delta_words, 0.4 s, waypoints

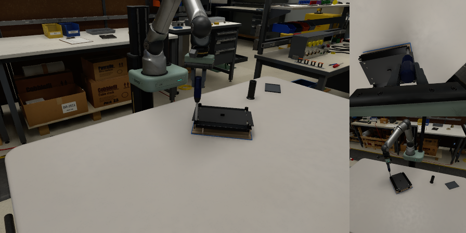R 99 347 968, 0 100 0, -96 0 29, 29. Base. Camera 576, 0 46 89, 100 -1 0

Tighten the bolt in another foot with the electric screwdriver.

R down 5 tipaway 0 close 28
